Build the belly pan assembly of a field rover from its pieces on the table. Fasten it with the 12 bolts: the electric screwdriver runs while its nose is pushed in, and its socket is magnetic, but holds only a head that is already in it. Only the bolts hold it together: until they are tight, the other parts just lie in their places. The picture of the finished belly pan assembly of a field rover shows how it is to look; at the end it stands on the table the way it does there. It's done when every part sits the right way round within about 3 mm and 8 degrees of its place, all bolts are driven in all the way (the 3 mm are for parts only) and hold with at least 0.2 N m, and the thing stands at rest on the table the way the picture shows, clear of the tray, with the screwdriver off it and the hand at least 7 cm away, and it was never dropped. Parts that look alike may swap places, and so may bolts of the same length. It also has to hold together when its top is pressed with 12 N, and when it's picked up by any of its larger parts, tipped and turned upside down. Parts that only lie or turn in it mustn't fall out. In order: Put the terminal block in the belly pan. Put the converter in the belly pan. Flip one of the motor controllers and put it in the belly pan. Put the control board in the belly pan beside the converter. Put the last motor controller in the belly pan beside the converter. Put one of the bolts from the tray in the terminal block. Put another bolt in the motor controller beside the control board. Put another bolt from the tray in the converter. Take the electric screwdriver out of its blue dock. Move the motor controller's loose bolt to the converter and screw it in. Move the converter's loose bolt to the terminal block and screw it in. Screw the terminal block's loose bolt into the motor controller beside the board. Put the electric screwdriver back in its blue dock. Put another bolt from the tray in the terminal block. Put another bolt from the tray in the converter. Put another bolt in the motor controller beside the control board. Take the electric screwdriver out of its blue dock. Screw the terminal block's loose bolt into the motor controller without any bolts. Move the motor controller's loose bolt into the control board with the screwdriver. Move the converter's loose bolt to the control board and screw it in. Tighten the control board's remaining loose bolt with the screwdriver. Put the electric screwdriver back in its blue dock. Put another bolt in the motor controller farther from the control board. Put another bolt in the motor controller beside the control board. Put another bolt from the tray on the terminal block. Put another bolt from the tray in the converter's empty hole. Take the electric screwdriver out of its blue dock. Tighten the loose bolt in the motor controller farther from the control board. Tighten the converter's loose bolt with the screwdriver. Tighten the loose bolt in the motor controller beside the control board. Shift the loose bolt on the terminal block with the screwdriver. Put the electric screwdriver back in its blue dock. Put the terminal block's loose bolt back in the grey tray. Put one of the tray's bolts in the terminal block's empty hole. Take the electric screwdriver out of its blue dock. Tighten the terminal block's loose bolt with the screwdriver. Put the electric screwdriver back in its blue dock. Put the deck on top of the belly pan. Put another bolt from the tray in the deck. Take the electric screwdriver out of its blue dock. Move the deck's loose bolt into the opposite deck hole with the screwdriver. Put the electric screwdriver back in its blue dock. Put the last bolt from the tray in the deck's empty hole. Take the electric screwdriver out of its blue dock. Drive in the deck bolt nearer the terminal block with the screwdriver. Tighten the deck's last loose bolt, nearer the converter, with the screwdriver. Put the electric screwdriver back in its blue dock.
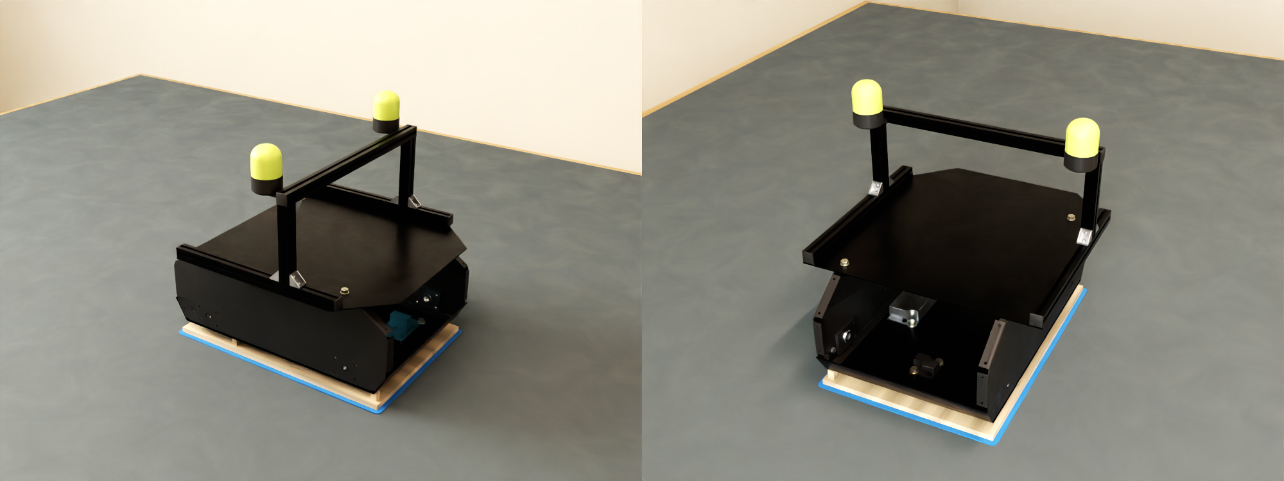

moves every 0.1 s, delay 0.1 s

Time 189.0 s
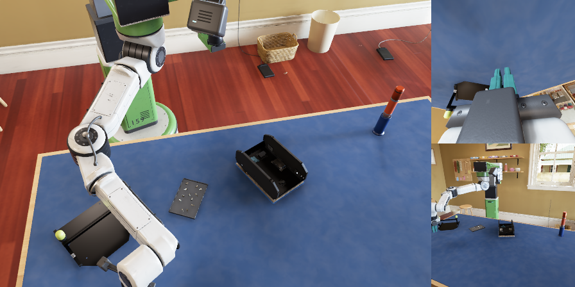C548 R449740327476597506478500402009e423669398

hold
hold
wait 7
R500497500
R500491500e500492500
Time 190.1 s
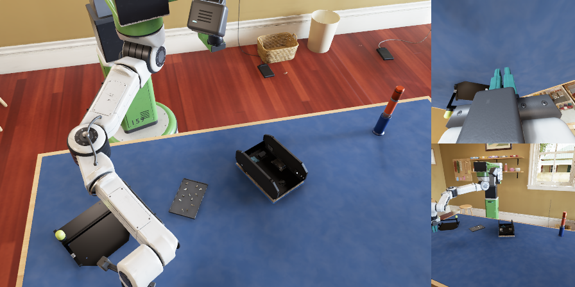C548 R449740327476597506478500402009e423669398

R500483500e500483500
R500476500e500475500
R500473501e500472500
R500471500e500471500
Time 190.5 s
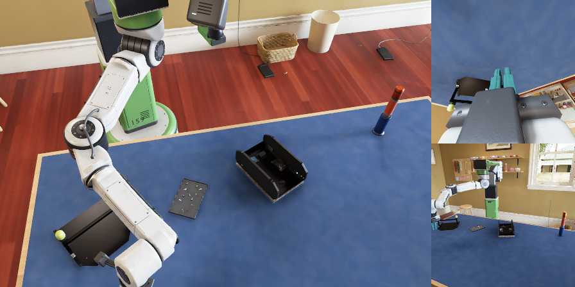C548 R449732327476597506478500402009e422663398

R500474500e501474500
R500480500
R500488501e501489501
hold
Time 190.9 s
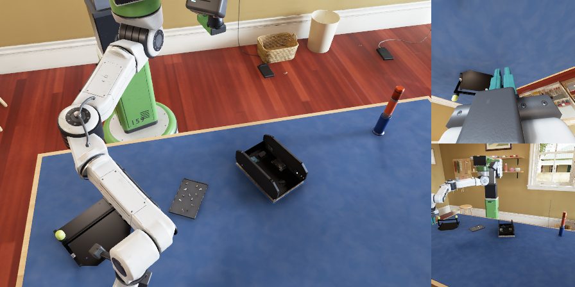C548 R449723327476597506478500402009e422652398

R500498500
hold
hold
hold
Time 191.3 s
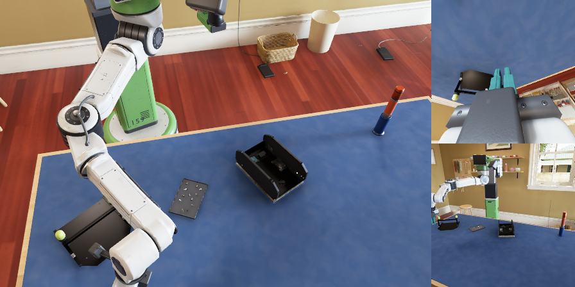C548 R449722327476597506478500402009e422651398

hold
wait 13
R501502508501500502500
R505507521501500505500
R508511535502501509500
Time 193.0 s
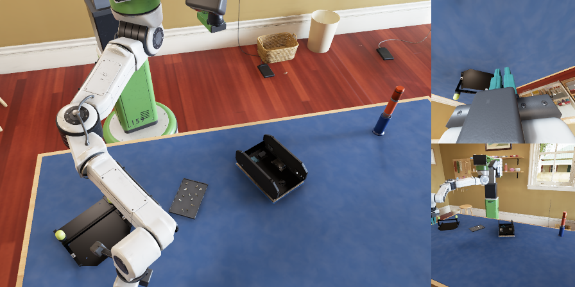C548 R450723329474596506478501402009e422651398

R510513544503501511500
R512513548504501512500e498503501
R512514547504501513500
R512514546504501513500e510498497
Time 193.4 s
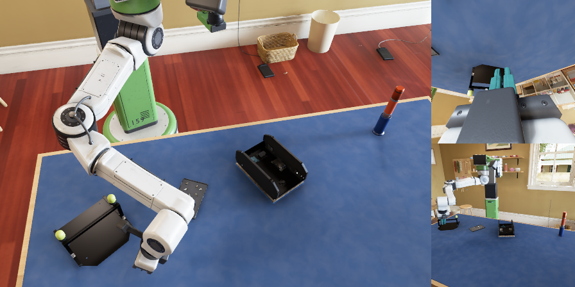C548 R455729350457589511477501403009e419653399

R513515548504501513500e516492494
R513514549504501513500e522487492
R513514549504501513500
R513513549504501512500e524504495
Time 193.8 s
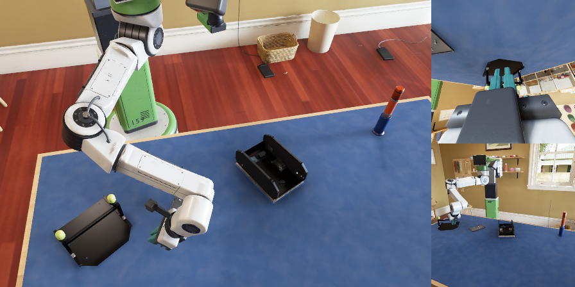C548 R460736371440579515476501403009e427651397

R514515549504501512500e532500494
R513516547503501513500
R513516547503501513500e532515498
R513515547503501512500e533518500
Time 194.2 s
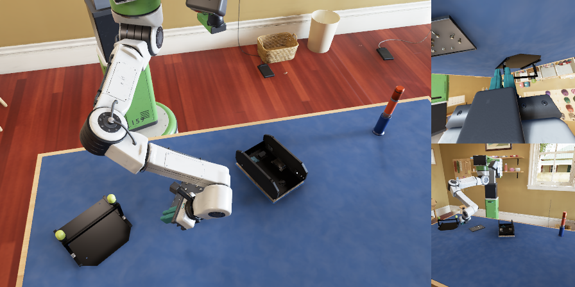C548 R466742391427566519475501403009e440654395

R514515547503501512500e542512501
R515516545503501512500
R515518543503501511500e539523506
R512520536503501509500
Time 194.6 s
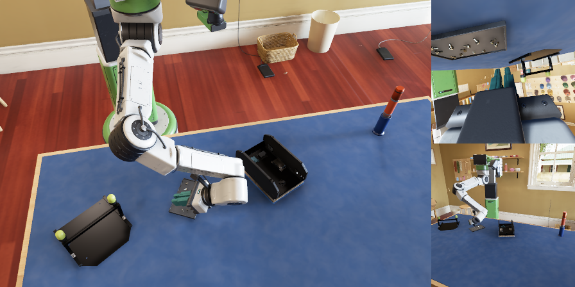C548 R471748409418553522474500403009e453659396

R508519525
R504515514501501502500
R501508506
R500502501500500500500
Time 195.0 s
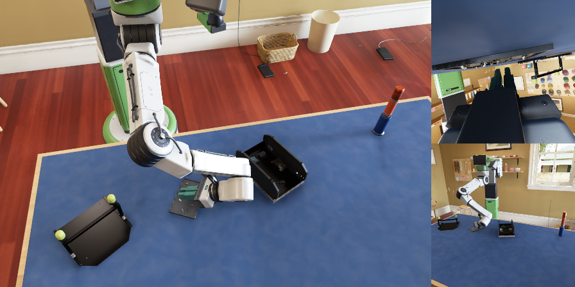C548 R474756418415546524473500404009e462668399

hold
hold
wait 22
R501500503500499500500
R502500509500498500500
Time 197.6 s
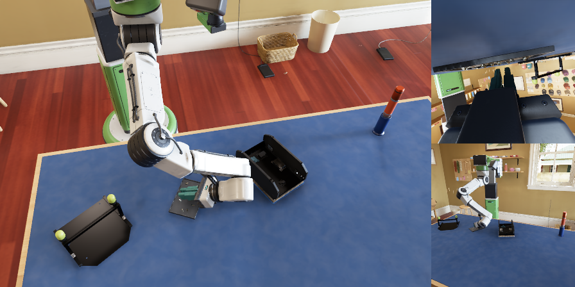C548 R474756418415546524473500404009e462669399

R504500514500497500500
R505500516500497500500
R505501515500498500500
R503501512
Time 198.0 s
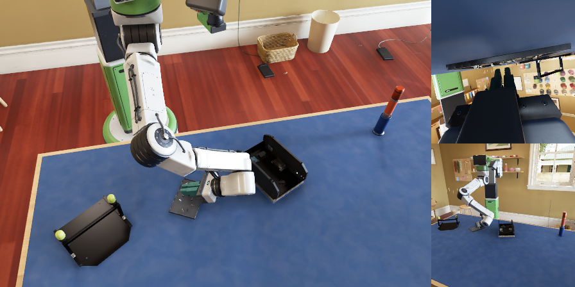C548 R475756423414546521477500403009e464670400

R502502508
R501504503
R500505500
R500504500
